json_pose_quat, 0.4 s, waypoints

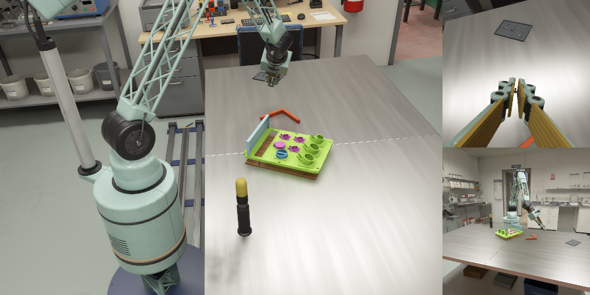R 840 -119 887, 51 36 -78, 31 -92 -23, 6. Base. Camera -683 -901 1708, 66 49 -57, 54 -84 -9
{"arm": {"position": [0.840, -0.119, 0.887], "rotation": [0.158, -0.936, -0.117, -0.291], "gripper": 0.006}, "base": [0.000, 0.000, 0.000]}

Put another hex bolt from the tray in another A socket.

{"arm": {"position": [0.733, -0.227, 0.896], "rotation": [0.151, -0.971, -0.005, -0.184], "gripper": 0.000}}
